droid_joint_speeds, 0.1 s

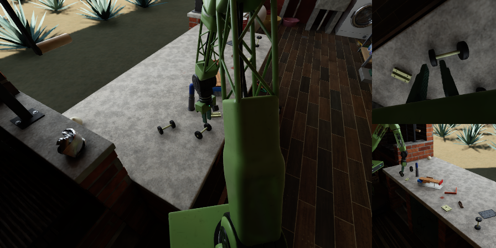R joints -1 35 130 -16 24 159, 619 -18 71, -15 -12 -98, -62 79 0, 26. Torso joints 580. Base. Head -8 48. Camera 18 184 739, 66 -9 -74, -14 -99 0

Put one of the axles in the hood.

[0.01, 0.07, 0.02, -0.07, -0.09, 0.06, 0.75, -0.001, 0.000, 0.000, 0.00, 0.00, 0.00]
